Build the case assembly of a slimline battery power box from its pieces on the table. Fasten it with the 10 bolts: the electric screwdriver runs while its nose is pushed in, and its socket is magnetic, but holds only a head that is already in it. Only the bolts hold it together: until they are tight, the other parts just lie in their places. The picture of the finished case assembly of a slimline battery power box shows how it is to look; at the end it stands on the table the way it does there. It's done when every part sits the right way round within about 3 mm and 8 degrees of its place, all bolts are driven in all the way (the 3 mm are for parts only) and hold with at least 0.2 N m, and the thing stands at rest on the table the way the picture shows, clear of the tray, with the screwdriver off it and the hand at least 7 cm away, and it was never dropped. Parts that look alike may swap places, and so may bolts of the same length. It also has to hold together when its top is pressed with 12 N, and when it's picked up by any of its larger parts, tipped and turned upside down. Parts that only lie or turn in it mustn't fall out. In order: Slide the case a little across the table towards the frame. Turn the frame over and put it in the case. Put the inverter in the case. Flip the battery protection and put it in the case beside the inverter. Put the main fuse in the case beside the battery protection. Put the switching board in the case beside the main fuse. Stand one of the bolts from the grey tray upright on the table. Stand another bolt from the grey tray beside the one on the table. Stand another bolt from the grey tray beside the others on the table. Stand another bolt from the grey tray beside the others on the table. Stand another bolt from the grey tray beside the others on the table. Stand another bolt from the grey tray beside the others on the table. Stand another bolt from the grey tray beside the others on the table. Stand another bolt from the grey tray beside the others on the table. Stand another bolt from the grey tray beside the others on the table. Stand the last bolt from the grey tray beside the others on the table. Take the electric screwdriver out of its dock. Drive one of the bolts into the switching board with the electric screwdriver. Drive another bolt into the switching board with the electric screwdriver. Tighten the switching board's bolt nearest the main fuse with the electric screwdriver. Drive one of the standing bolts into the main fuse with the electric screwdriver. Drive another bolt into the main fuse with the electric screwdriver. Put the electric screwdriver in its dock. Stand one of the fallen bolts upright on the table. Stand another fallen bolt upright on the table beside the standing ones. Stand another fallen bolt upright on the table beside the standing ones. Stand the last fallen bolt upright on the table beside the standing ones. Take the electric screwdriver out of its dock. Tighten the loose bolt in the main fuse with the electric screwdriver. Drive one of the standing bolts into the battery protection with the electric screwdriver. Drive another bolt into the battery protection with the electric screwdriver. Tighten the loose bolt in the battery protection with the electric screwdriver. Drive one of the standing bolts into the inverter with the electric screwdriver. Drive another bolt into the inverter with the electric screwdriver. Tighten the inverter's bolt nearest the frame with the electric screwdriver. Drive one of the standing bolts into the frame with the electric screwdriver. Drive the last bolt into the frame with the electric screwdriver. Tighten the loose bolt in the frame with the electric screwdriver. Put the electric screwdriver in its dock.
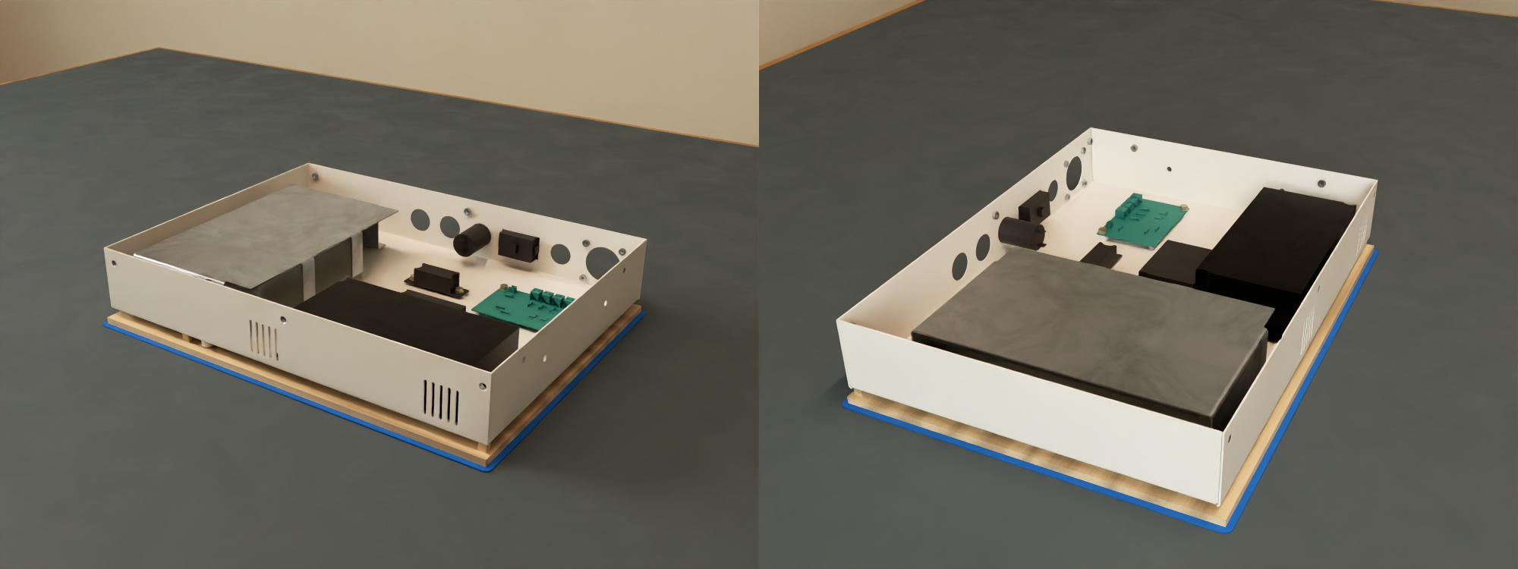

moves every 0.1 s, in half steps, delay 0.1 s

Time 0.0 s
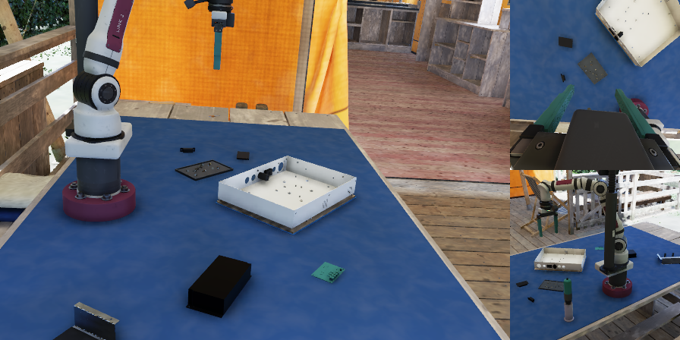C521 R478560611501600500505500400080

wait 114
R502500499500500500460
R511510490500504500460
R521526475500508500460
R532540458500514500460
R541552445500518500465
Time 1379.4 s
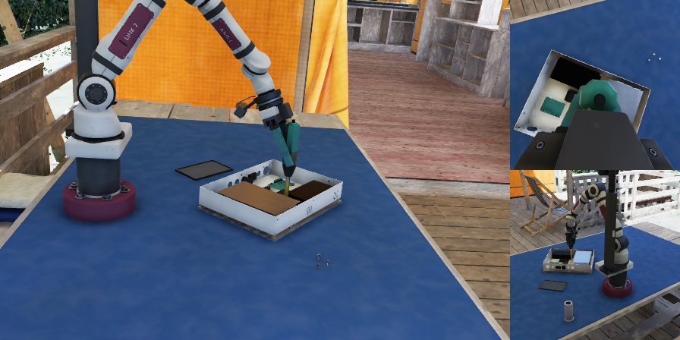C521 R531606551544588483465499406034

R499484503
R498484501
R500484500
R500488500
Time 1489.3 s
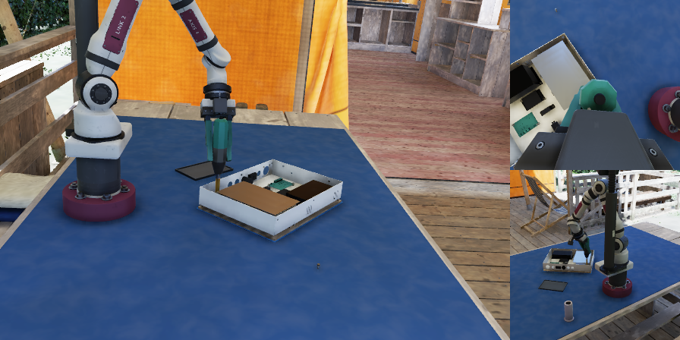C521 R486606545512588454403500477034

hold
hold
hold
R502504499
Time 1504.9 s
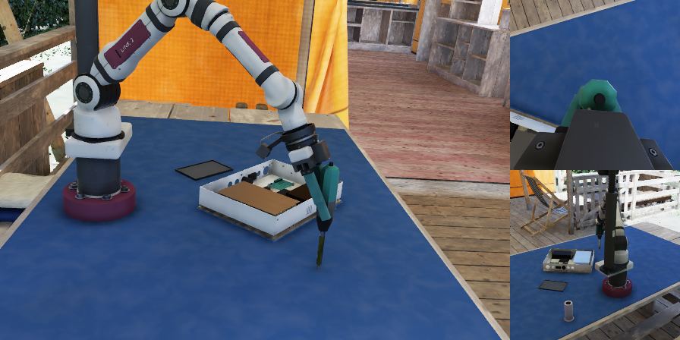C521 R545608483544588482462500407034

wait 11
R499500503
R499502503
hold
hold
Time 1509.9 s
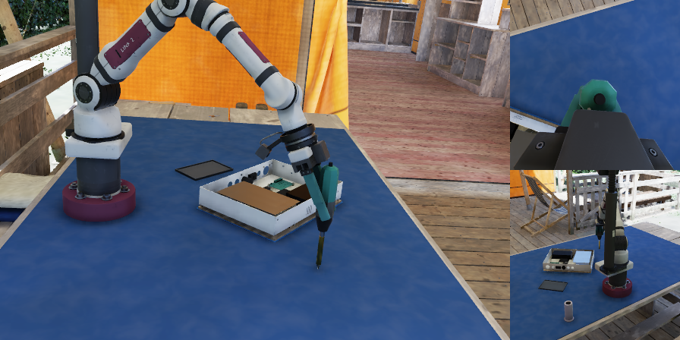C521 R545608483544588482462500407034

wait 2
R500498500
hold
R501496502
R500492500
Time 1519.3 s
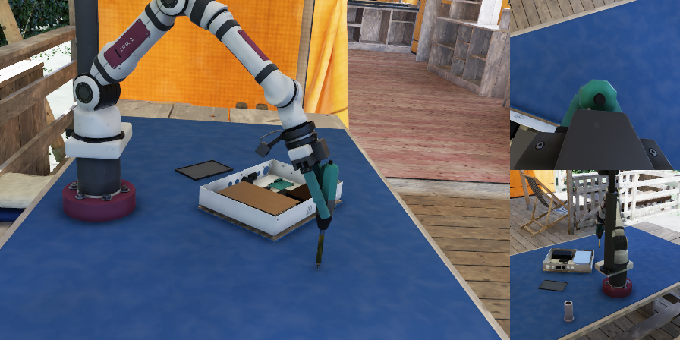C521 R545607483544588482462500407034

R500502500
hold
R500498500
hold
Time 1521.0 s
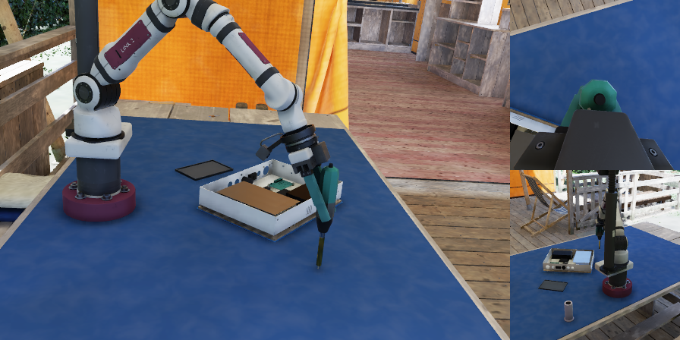C521 R545608483544588482462500407034

hold
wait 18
R500500500
hold
hold
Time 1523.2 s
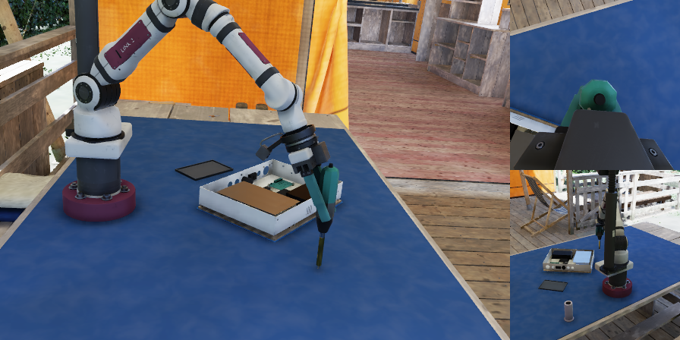C521 R545609483544588482463500407034

R498500501
hold
hold
hold
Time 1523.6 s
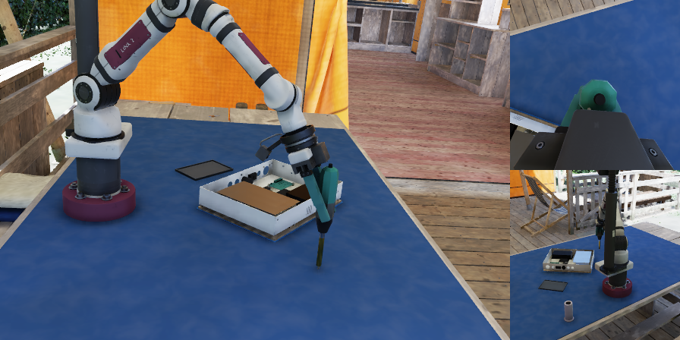C521 R545609483544588482463500407034

hold
hold
hold
hold
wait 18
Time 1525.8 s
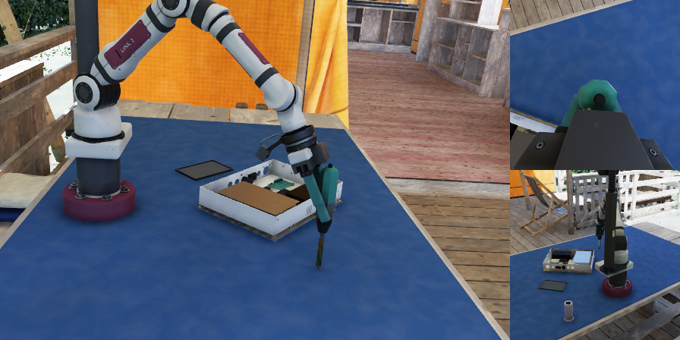C521 R545609483544588482463500407034

hold
hold
hold
hold
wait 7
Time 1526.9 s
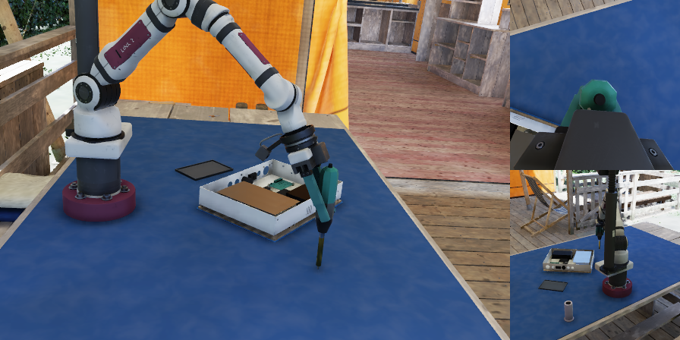C521 R545609483544588482462500407034

hold
hold
hold
hold
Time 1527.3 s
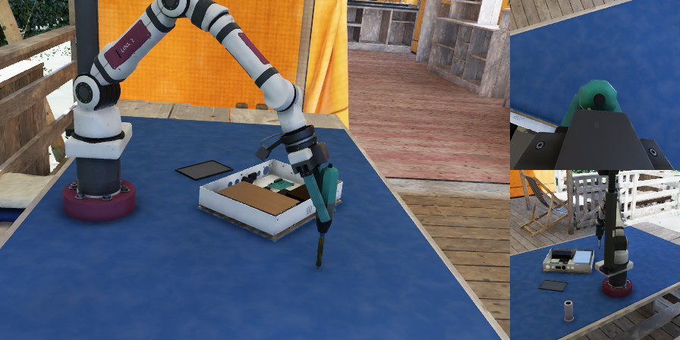C521 R545609483544588482462500407034

R500496500
R501490502
R502484499
R502480499
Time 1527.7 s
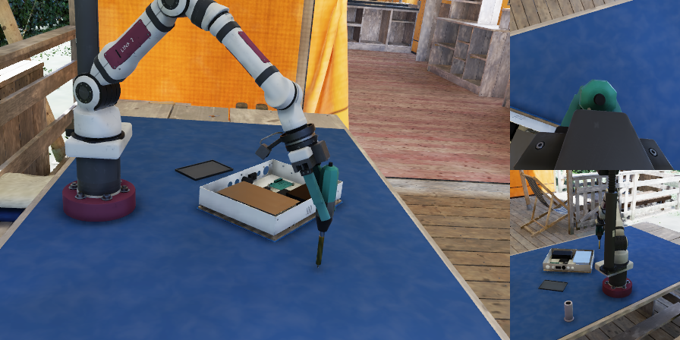C521 R545608483544588482462500407034

R501478511500492500500
R502478526499482503500
R502478546500470504500
R501476563500458504500
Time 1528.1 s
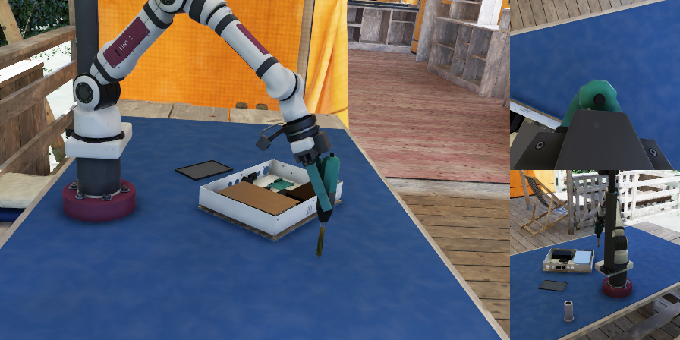C521 R545603487544589486471499404034

R497476572502450504500
R494476575502448504500
R491478577501448502500
R488478576501448502500
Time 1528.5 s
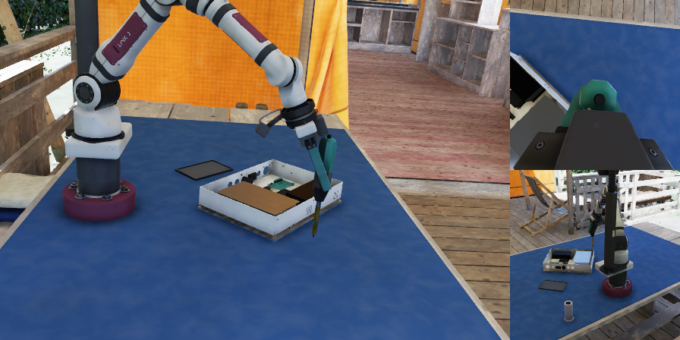C521 R544598502543590503508499400034

R483476575503448501500
R478476570502448499500
R474476568504448498500
R471476565504448498500
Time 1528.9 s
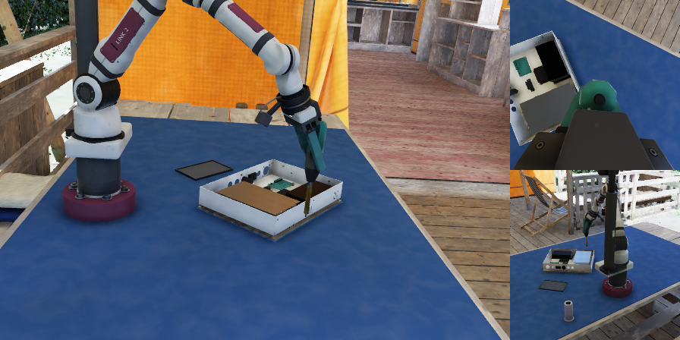C521 R541594518539590520545500411034

R472478555503454496500
R477482546503462496500
R484492531504474498500
R490504516502486499500
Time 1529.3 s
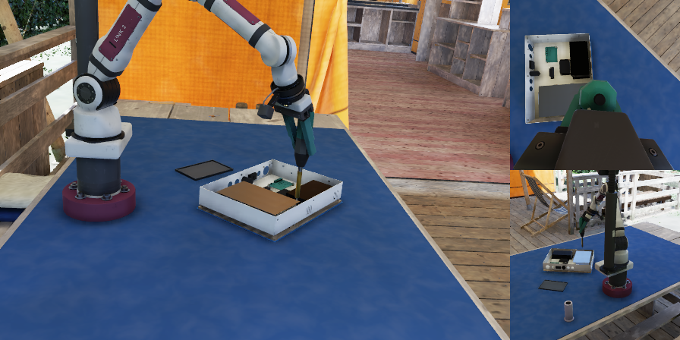C521 R535590529532589533571500429034

R494508505
hold
R500498500
hold
hold
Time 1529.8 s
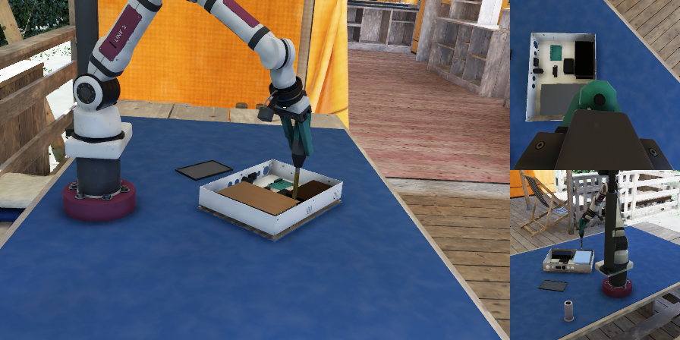C521 R534591531531589534573500432034

hold
hold
hold
hold
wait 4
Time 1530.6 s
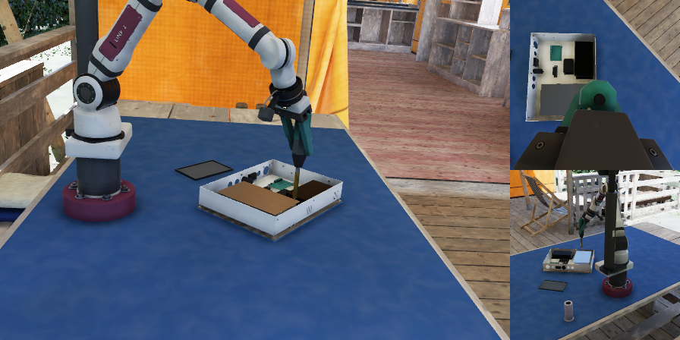C521 R535591531531589534573500432034

hold
hold
hold
hold
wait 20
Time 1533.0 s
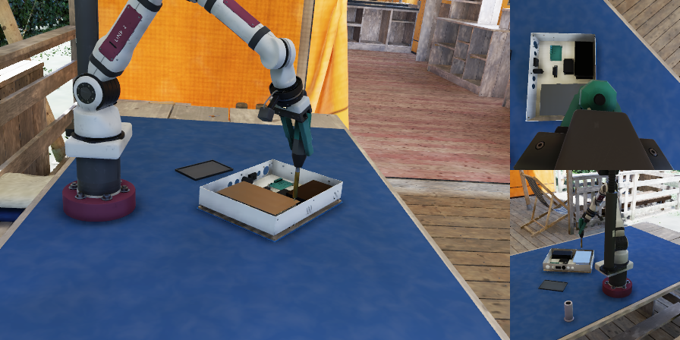C521 R535591531531589534573500432034

hold
hold
hold
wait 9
R503506501
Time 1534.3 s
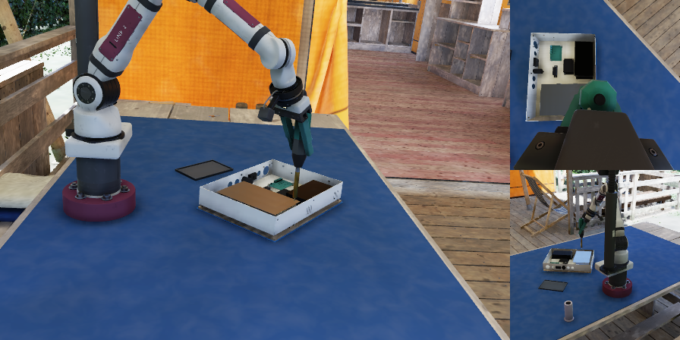C521 R535591531531589534573500432034

R504514503
R504516503
R503512501
R502506499
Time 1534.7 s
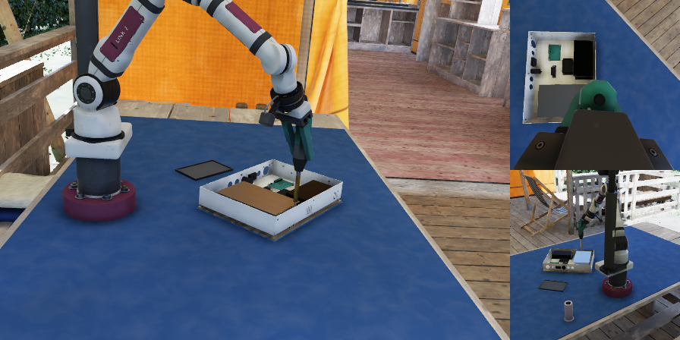C521 R535594531531589534573500432034

R502500499
hold
hold
hold
hold
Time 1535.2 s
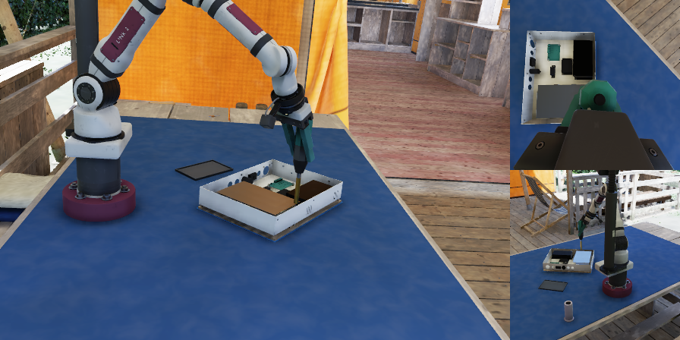C521 R536595531531589534573500432034

hold
hold
hold
hold
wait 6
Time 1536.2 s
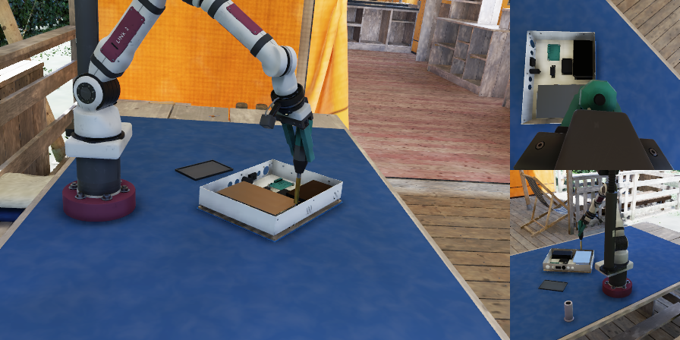C521 R536595531531589534573500432034

hold
hold
hold
hold
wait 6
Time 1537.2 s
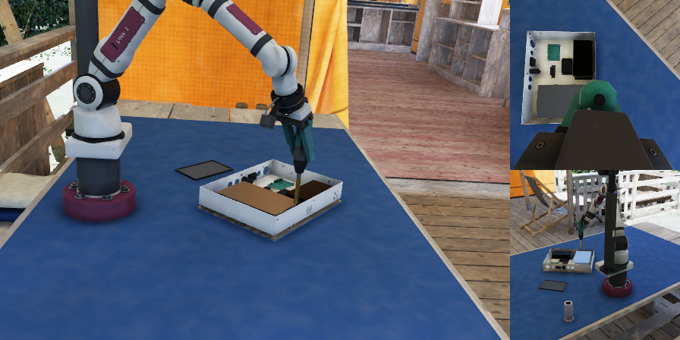C521 R536595531531589534573500432034

hold
hold
hold
hold
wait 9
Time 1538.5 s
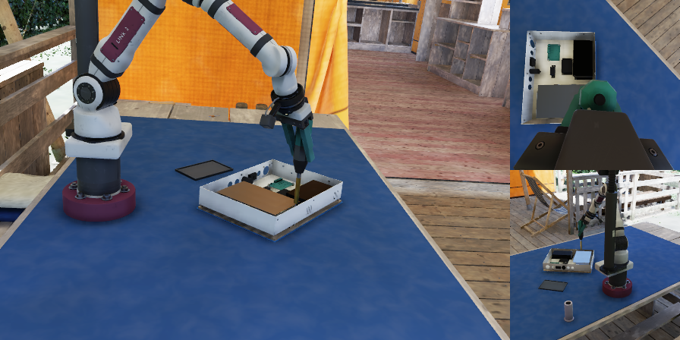C521 R536595531531589534573500432034

hold
hold
hold
hold
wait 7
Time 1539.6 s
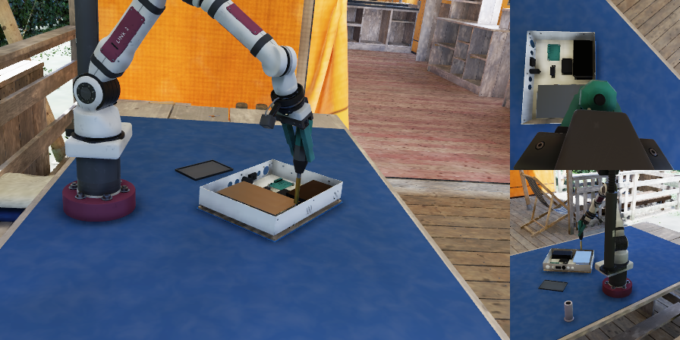C521 R536595531531589534573500432034

hold
hold
hold
hold
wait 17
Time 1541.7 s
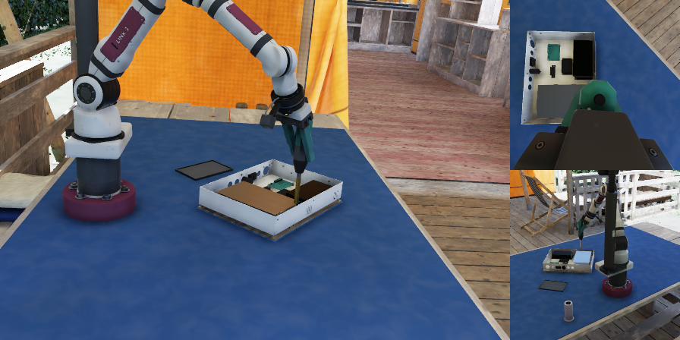C521 R536595531531589534573500432034

hold
hold
hold
hold
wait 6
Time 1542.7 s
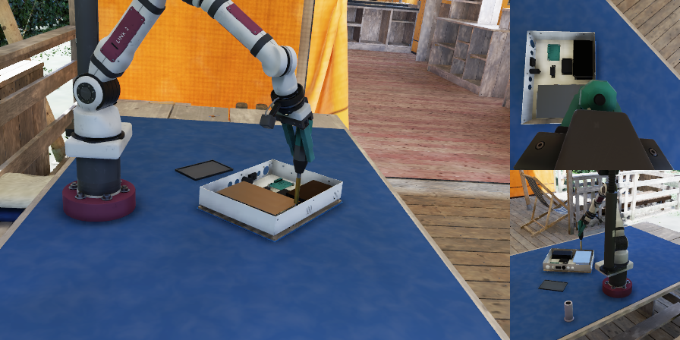C521 R536595531531589534573500432034

hold
hold
hold
hold
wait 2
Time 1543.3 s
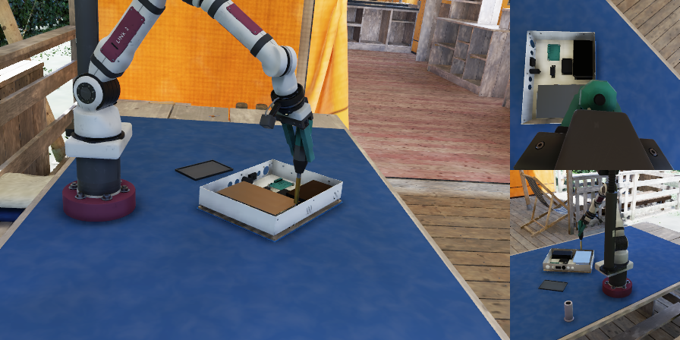C521 R536595531531589534573500432034

hold
hold
hold
hold
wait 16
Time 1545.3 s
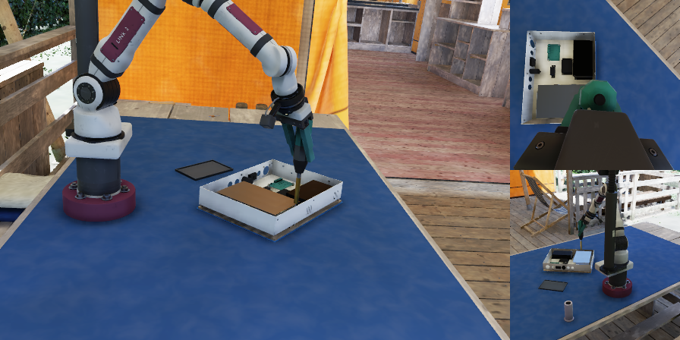C521 R536595531531589534573500432034

hold
hold
hold
hold
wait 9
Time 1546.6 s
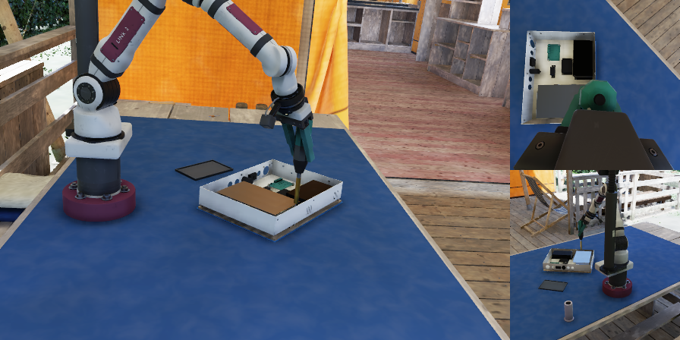C521 R536595531531589534573500432034

hold
hold
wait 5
R497498499
hold
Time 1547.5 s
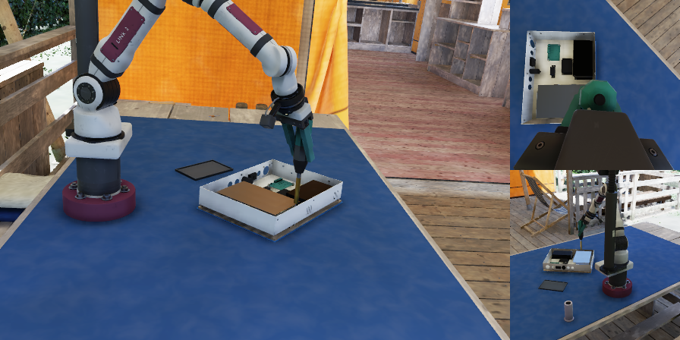C521 R536595531531589534573500432034

R499502498
R500504500
R500504500
hold
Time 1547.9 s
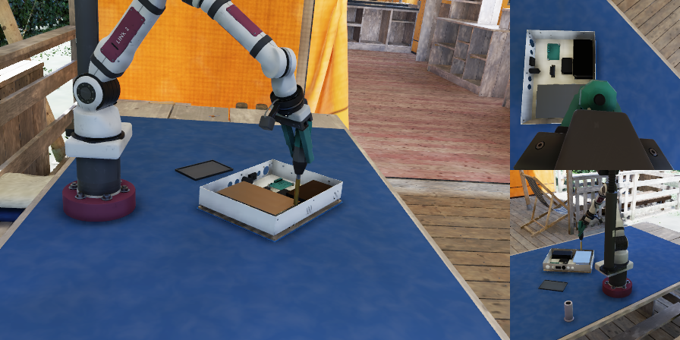C521 R535596531531589534573500432034

R499500498
R499500498
R502502499
R502502499
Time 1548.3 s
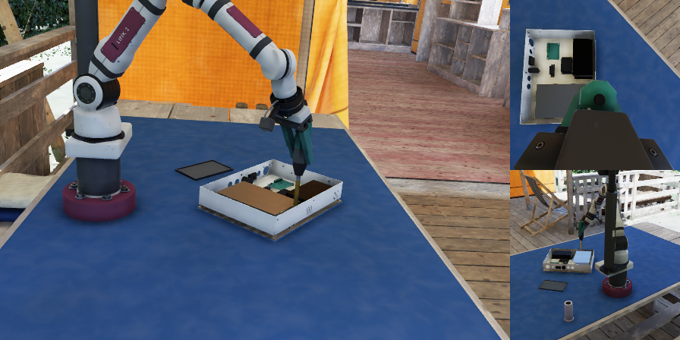C521 R536597531531589534574500432034

R500502500
R500504500
R500504500
R502504499
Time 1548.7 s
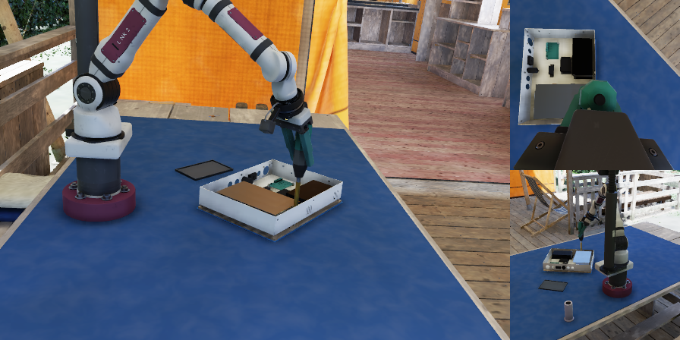C521 R536598531531589534574500432034

R499506498
R499508498
R500508500
R500508500
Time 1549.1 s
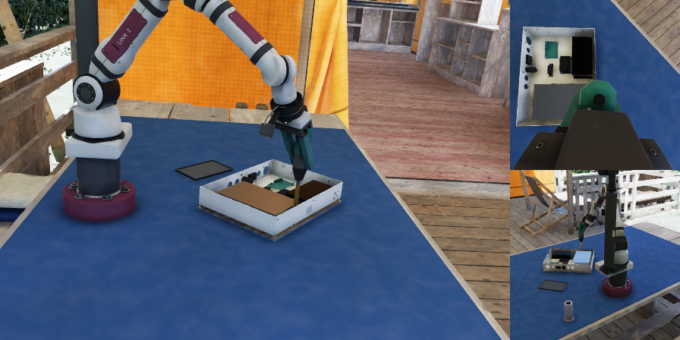C521 R536600531531588535573501432034

R498508501
R498508501
R498508501
R499506498
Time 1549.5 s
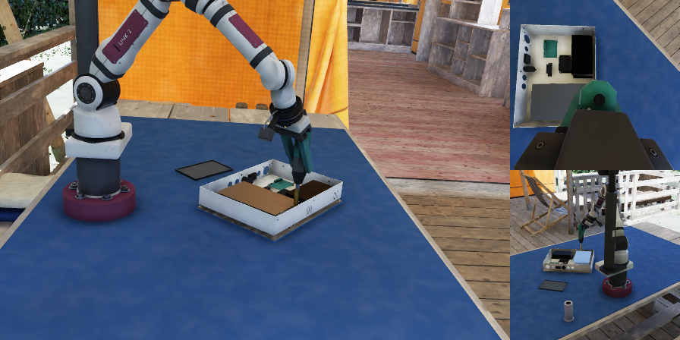C521 R536602531531588534574500432034

hold
R500498500
hold
hold
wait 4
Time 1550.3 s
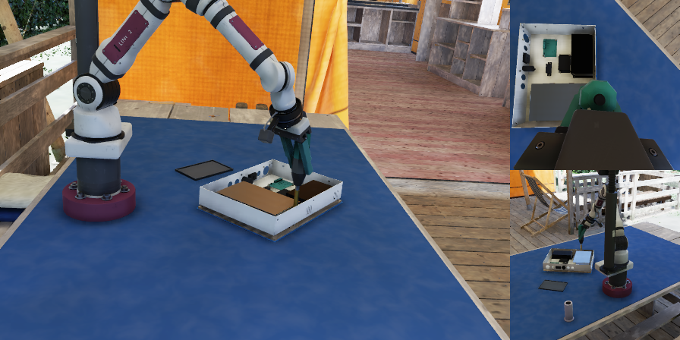C521 R536603531531588535574500432034

hold
hold
hold
hold
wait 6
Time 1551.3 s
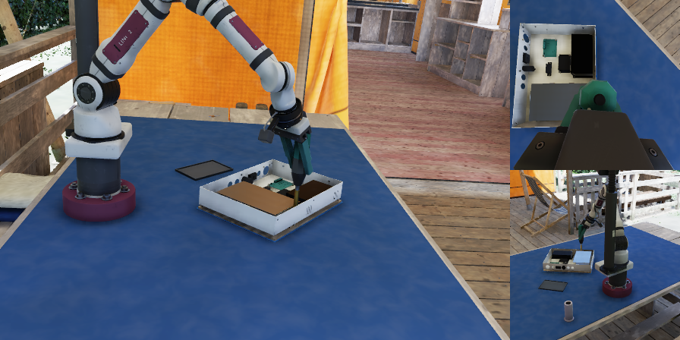C521 R536603531531588535574500432034

hold
hold
hold
hold
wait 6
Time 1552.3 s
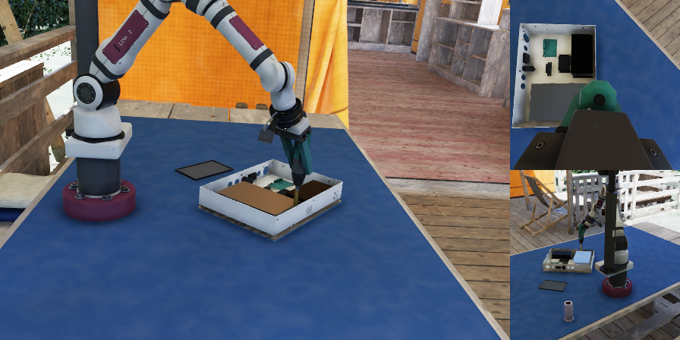C521 R536603531531588535574500432034

hold
hold
hold
hold
hold
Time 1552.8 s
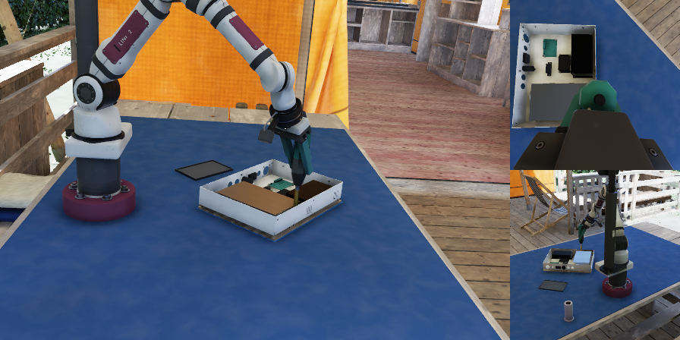C521 R536603531531588535574500432034

hold
hold
hold
hold
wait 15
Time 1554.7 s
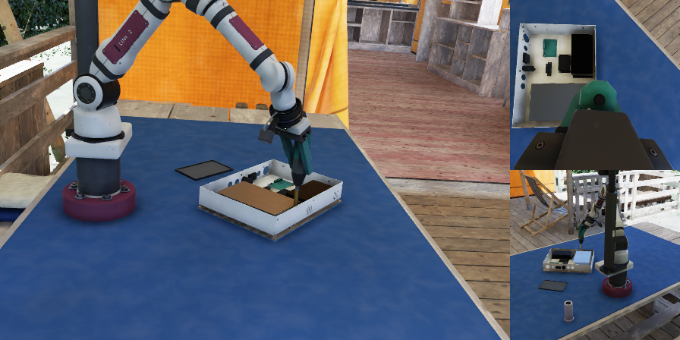C521 R536603531531588535574500432034

hold
hold
hold
hold
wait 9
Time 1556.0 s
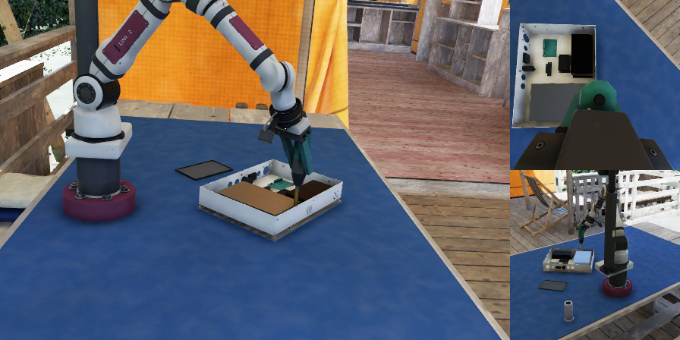C521 R536603531531588535574500432034

hold
hold
hold
hold
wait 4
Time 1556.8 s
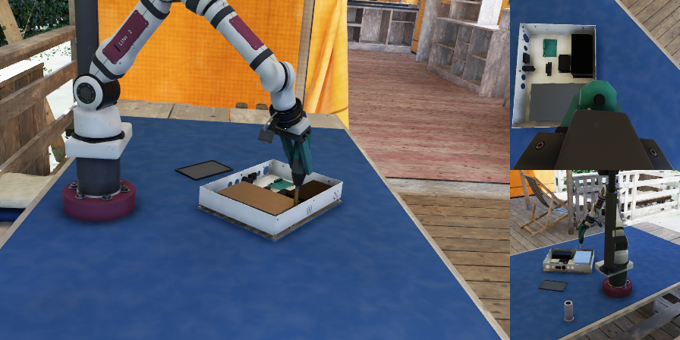C521 R536603531531588535574500432034

hold
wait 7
R500504500
R499510498
hold
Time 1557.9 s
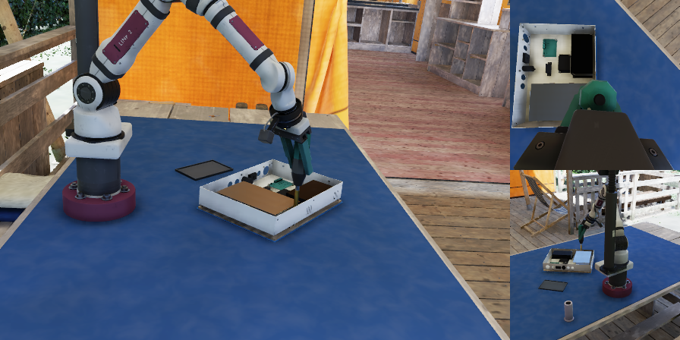C521 R536603531531588535574500432034

R500500500
hold
hold
hold
